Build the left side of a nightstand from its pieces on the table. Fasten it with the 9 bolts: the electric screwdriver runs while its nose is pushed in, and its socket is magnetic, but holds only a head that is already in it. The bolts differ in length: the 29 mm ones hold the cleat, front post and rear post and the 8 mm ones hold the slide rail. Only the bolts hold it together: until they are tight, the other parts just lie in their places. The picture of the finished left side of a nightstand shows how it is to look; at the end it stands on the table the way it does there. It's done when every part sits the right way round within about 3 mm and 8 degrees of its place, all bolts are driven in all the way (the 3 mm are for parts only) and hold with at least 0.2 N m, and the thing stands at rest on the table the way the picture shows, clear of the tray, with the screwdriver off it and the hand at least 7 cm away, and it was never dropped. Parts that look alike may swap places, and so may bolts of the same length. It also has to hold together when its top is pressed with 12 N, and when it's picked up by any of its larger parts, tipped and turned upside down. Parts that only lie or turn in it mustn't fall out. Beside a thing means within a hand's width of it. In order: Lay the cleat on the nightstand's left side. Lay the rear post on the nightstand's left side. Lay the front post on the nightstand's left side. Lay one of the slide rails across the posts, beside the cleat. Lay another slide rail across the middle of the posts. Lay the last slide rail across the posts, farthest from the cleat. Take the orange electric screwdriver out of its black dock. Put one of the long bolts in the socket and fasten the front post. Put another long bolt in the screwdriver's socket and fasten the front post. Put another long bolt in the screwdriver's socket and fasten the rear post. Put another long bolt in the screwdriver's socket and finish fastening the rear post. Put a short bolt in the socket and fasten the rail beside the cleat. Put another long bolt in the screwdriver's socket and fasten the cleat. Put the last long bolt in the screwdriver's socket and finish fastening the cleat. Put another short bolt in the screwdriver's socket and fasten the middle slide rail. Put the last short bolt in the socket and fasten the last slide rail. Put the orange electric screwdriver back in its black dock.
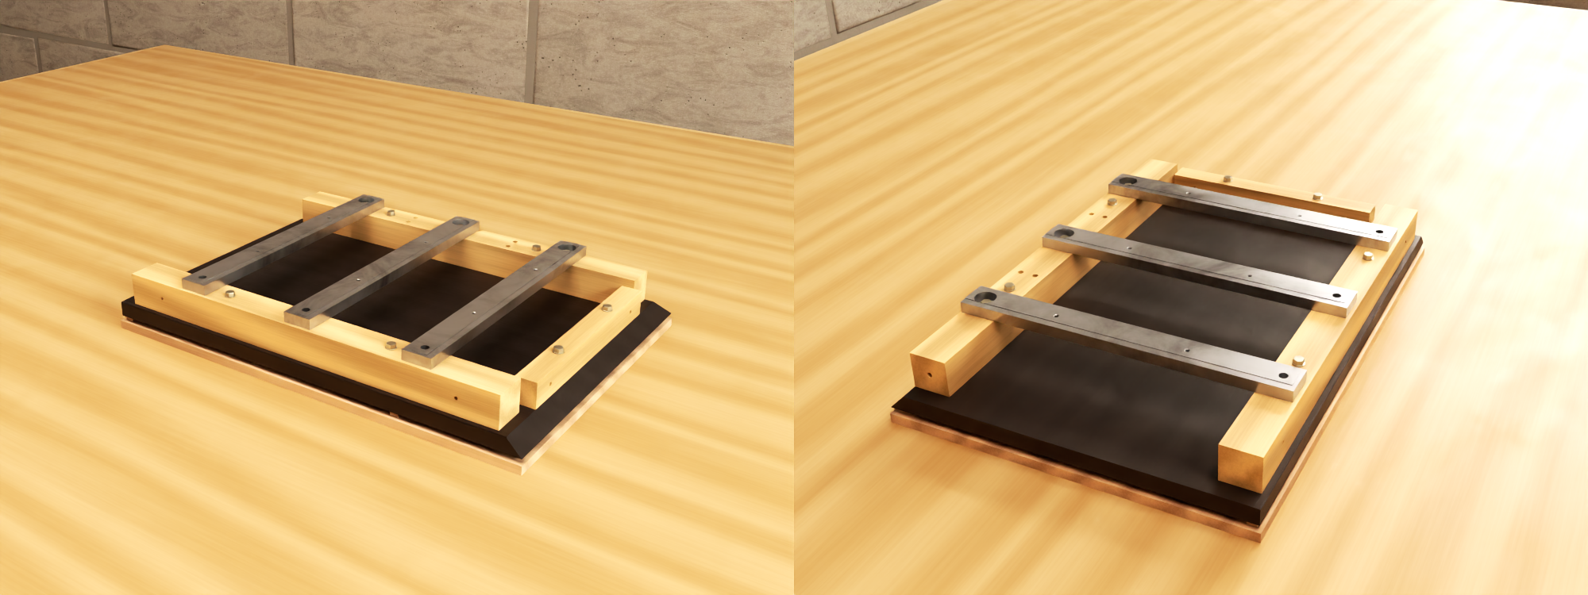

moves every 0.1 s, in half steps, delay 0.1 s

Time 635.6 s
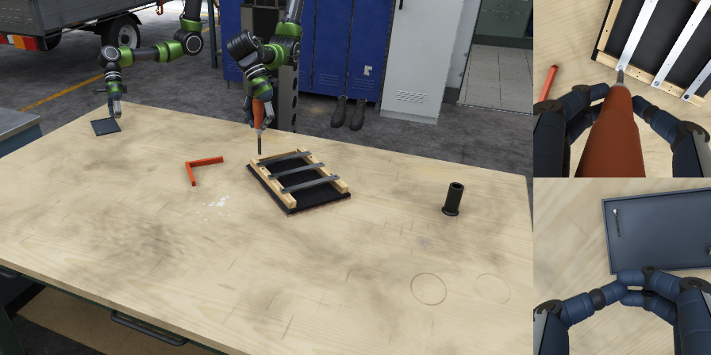C533 R349682646490599491453503588000t500496628i512504630m488503630e416626720 L492645555499600499570500428019t500516644i512479646m488480646e514615644

hold
hold
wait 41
R507496496499500499500 L496494504500502503500
R517492489496498496500 L486492514499502507500
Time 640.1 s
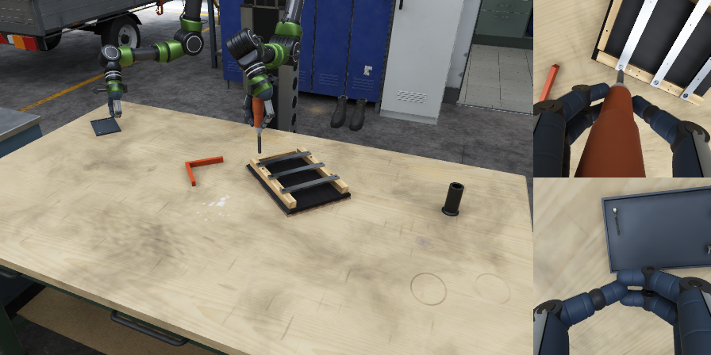C533 R349682647490599491453503588000t500496628i512504630m488503630e416626720 L492645555499600500570501428019t500516644i512479646m488480646e514615644

R532486476493496490500 L466486528497504514500
R551478460489494486500 L445480544497506523500
R568470446484492479500 L424472557496508530500
R580466436482490476500 L410466568494508537500
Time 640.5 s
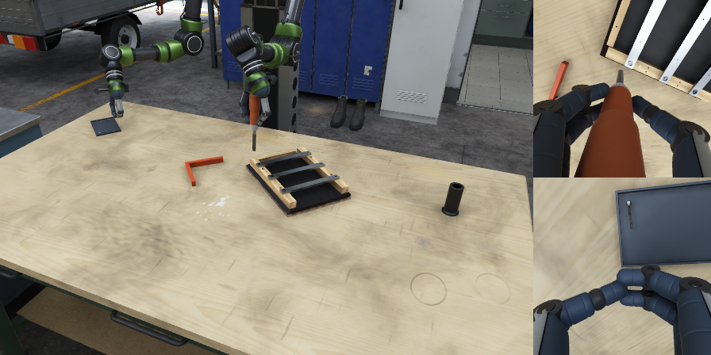C533 R354679642495599487451510587000t500496628i512504630m488503630e416626719 L486643559491600498568505427019t500516644i512479646m488481646e514617647

R587464429480488472500 L403464575493510541500
R592462425480488472500 L399464580495510542500
R593460423479488470500 L397464581495510542500
R594460425479488470500 L399464580496510544500
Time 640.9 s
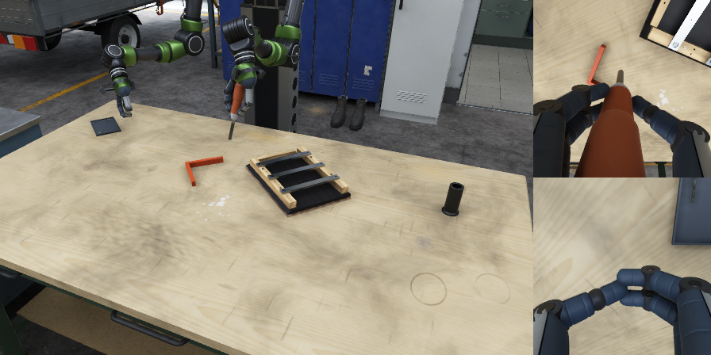C533 R368674630511597477449525582000t500496628i512504630m488503630e417626717 L470638570469595496562516423019t500516644i512479646m488481646e515620655

R594460425477488472500 L397464578496512544500
R593460426477490472500 L399466580495512545500
R593462426477490472500t500502499 L403468575495510542500
R593462426479488470500m500498499 L410474568494508537500
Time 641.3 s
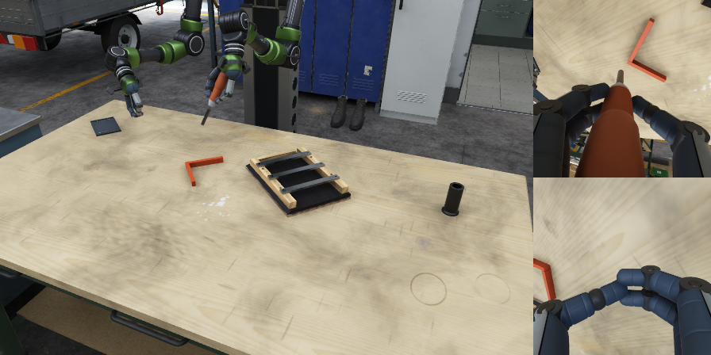C533 R384668618527590467449543575000t500496628i512504630m488503630e417626714 L453633583448585495552527419019t500516644i512479646m488481646e516623663

R594462425479488470500t500503499i500497499 L425486553496508530500
R593462423479488470500t500501499i500498499m500499499 L439500536497506520500
R590464426480490472500 L455512520499504513500
R585466432480490475500 L468518510
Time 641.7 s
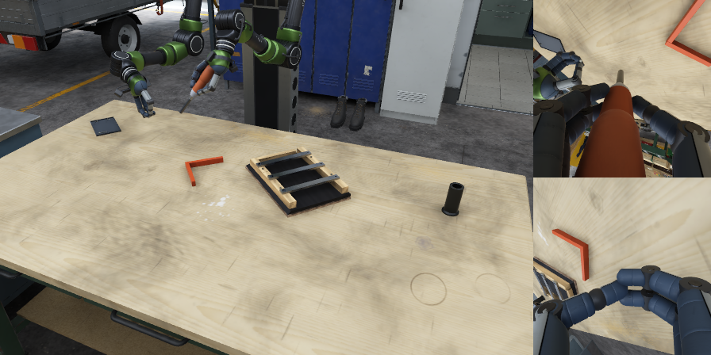C533 R399662605543581459453558566000t500496628i512504630m488503630e417624709 L440631591435576495544533416019t500516644i512479646m488481646e516624667

R572470442483492477500t500502500 L477518506
R556478457486494483500 L486514503
R535484473491496489500 L492508503
R518490487
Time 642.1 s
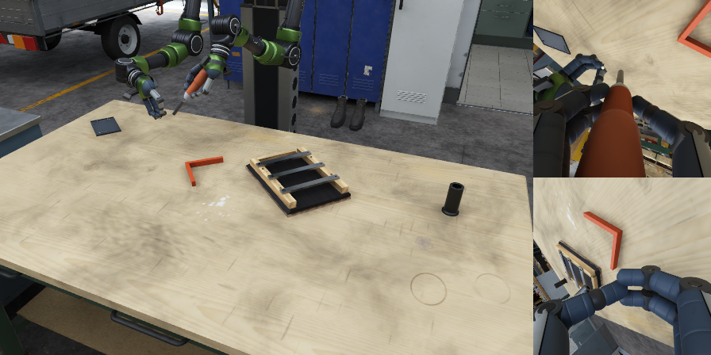C533 R410657596554571455457569559000t500497628i512504630m488504630e417623705 L436634591434575496543533416019t500516644i512479646m488481646e516624668

hold
Rm500498499
Ri500497499
hold
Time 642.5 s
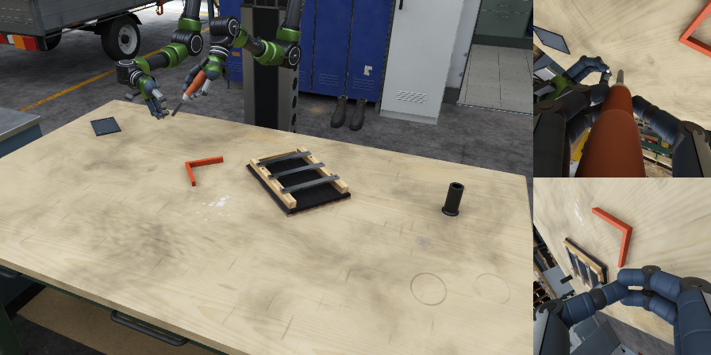C533 R411656595555570455458570557000t500497628i512504630m488504630e417623705 L436635591434575496543533416019t500516644i512479646m488481646e516624668

hold
hold
Li500519493
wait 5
L500496506
L496492513
L493490518
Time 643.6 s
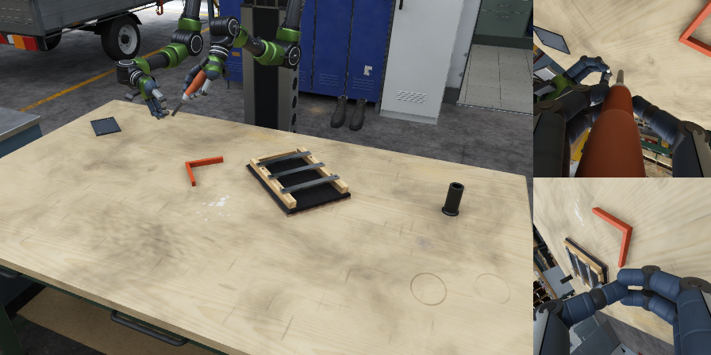C533 R411656595555570455458571557000t500497628i512504630m488503630e417623705 L435634592434575496543533416019t500516644i512479646m488481646e516624668

L490488521
L490488521
L487490521
L490492518
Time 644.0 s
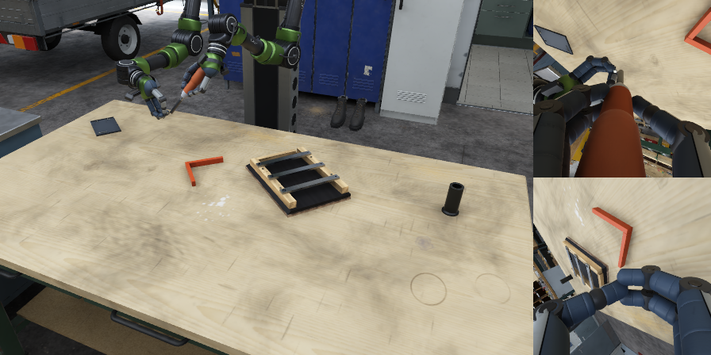C533 R411656595555570455458571557000t500497628i512504630m488503630e417623705 L433633595434575496543533416019t500516644i512479646m488481646e515625669

L494496511
L497498506
L497502503
L496502501
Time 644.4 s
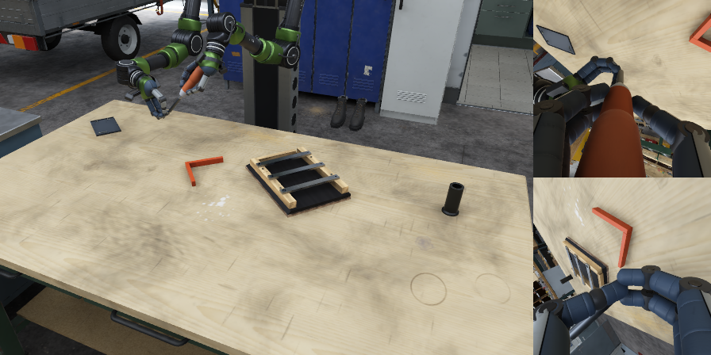C533 R411656595555570455458571557000t500497628i512504630m488503630e417623705 L432633596434575496543533416019t500516644i512479646m488481646e515625669

L497502500
L497502500
L499504501
L497502503492508500500
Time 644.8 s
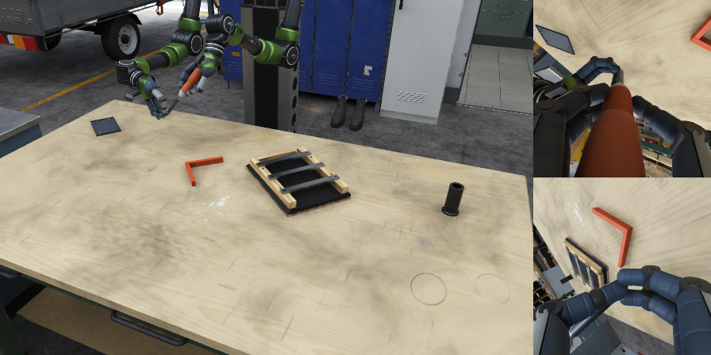C533 R411657595555570455458571557000t500497628i512504630m488504630e417623705 L431634596434575496543533416019t500516644i512479646m488481646e515624669

L497500503482520499500
L499498501472532497500
L499498501466538497500
Rm500497498 L501498501465538499500
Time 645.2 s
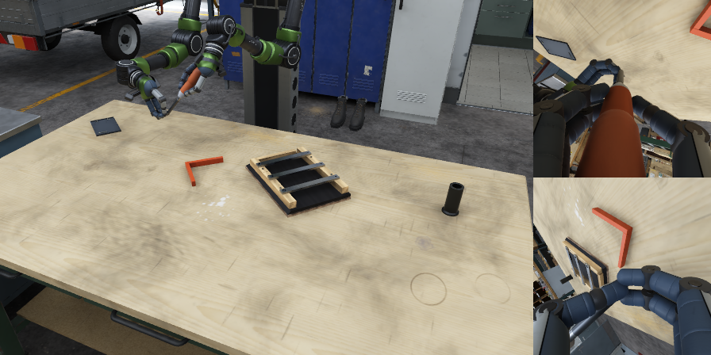C533 R411657595555570455458571557000t500497628i512504630m488504631e417623705 L431634596434575496531522407019t500516644i512479646m488481646e517625671

Rt500503498i500496498 L500496503463538497500
L499496501463540497500
Rt500504498i500495498m500496498 L499496501463540497500
Rm500496497 L499496501463540497500
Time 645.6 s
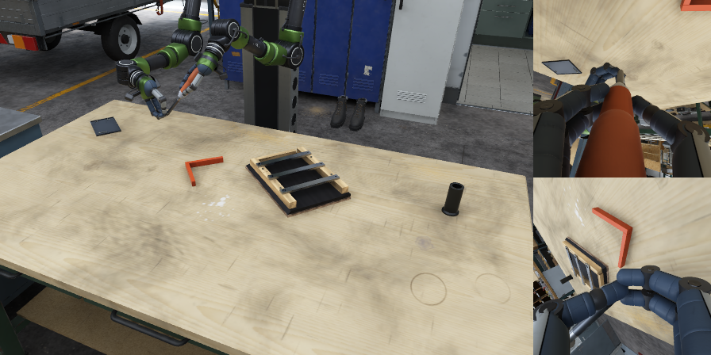C533 R411657595555570455458571557000t500497628i512504630m488504631e417623705 L430634596434575496509503400019t500516644i512479646m488481646e520626673

Ri500496498 L501498501465538499500
Rt500499501i500499500m500499500 L501498501465538499500
L503498503463538500500t500481492
L500496503462540499500
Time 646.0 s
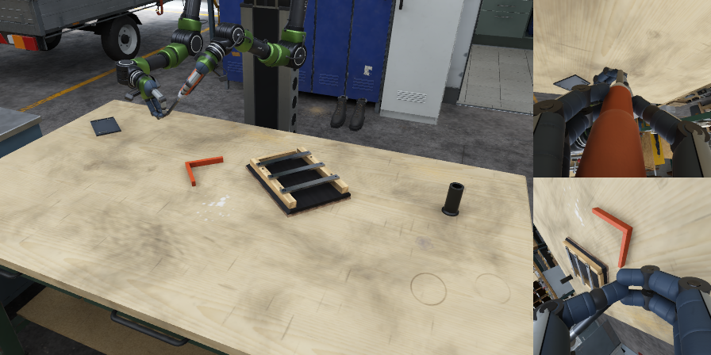C533 R411657595555570455458571557000t500497629i512504631m488504631e417623705 L430634596434575496488483402019t500516644i512479646m488481646e523627676

Rt500499500i500500499m500500499 L500496503462540499500
L500494503470530499500
hold
Rt500501499i500498499m500498498 L501498499501500501500
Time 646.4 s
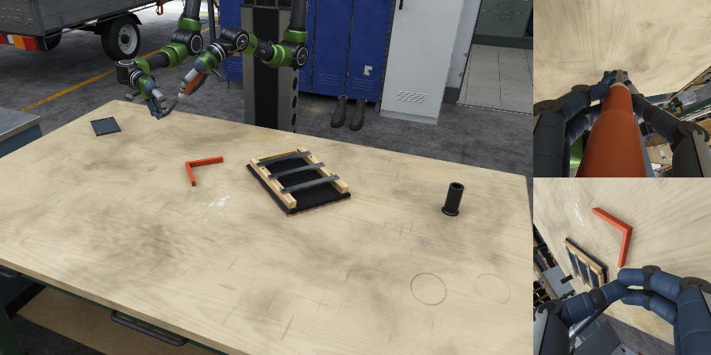C533 R411656595556570455458571557000t500496629i512505631m488505631e417623705 L430633596435575495470468410019t500516644i512479646m488481646e524628677

Rt500502499i500497499m500497498 L503498500517482503500
L503500500527470504500
L501498501531462503500
Rt500501500i500498499 L501498501534460503500
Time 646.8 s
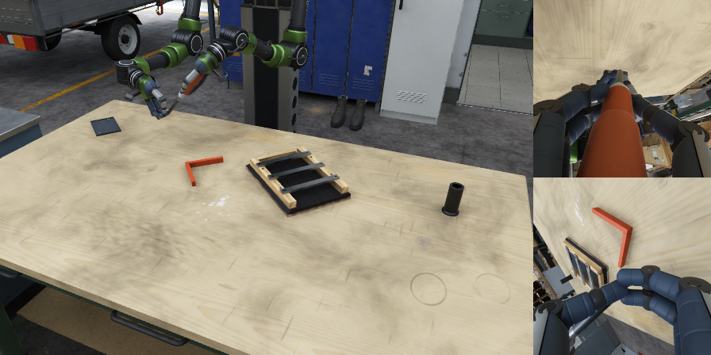C533 R411657595555570455458571557000t500497628i512504631m488504631e417623705 L430634596434575495482478404019t500516644i512479646m488481646e524627676

Rm500498499 L501496499535460501500
L503498500537458503500
Ri500499499 L503498500537458503500
Rt500500499m500499499 L503500503535458504500
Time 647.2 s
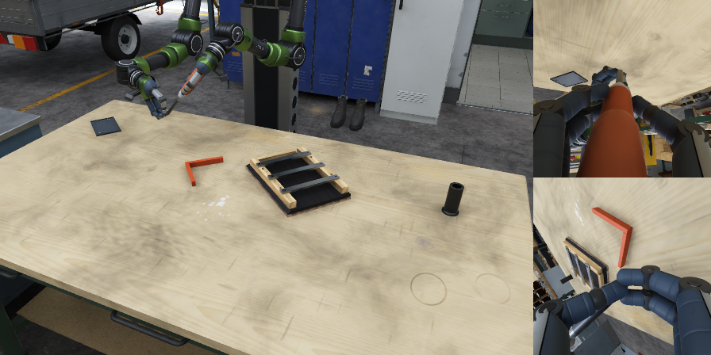C533 R411656595556570455458571557000t500497629i512504631m488504631e417623705 L431634596434575496504498400019t500516644i512479646m488481646e521627674

Rt500500499 L504500501535460504500
Rt500505497i500495497m500495497 L503500500537460503500
Rt500504499i500496499m500496498 L501498501535460501500
Rt500503499m500497498 L501498501535460501500
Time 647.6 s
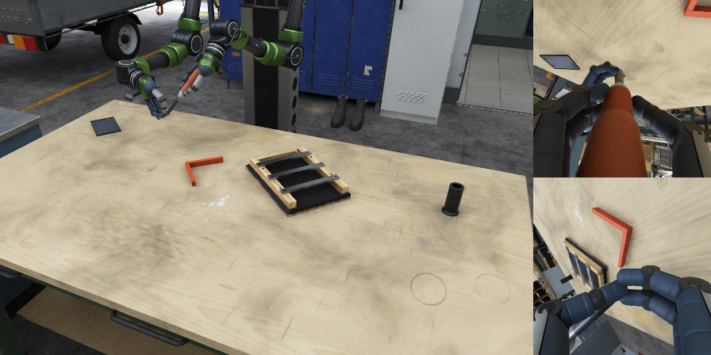C533 R411657595555570455458571557000t500497628i512504630m488503631e417623705 L431634596434575496526518405019t500516644i512479646m488481646e518626672

L503498503535460501500
L503498503528468503500
hold
hold
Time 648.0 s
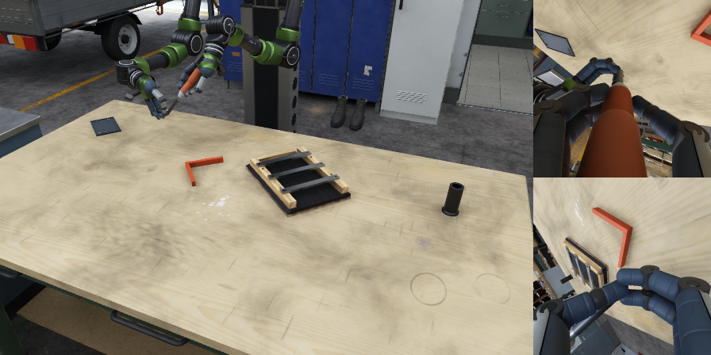C533 R411656595556570455458571557000t500497629i512504631m488504631e417623705 L431634596433575495542533415019t500516644i512479646m488481646e515625669

hold
L501498501
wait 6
R501498501
R499500501
R496504501t500502499i500497498
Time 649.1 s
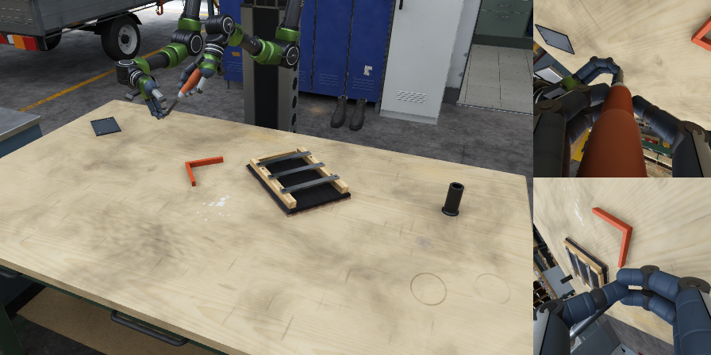C533 R411657595556570455458571557000t500497629i512504631m488504631e417623705 L431634596434575496543533416019t500516644i512479646m488481646e515625669

R496506501
R496508501
R496508501i500498499m500498499
R493506501
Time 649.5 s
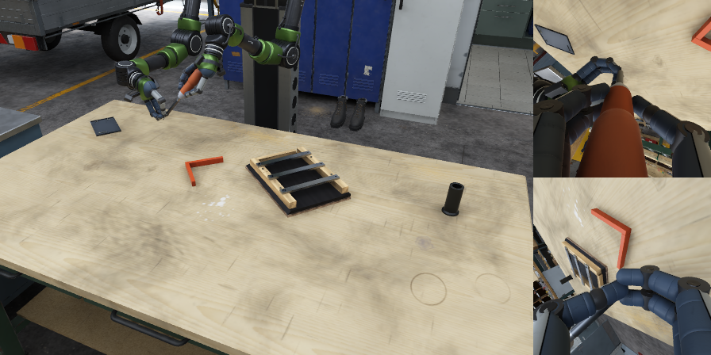C533 R410658595556570455458571557000t500497629i512504631m488503631e416623704 L431635596434575496543533416019t500516644i512479646m488481646e515625669

Rt500501500
hold
hold
R501500501t500502499
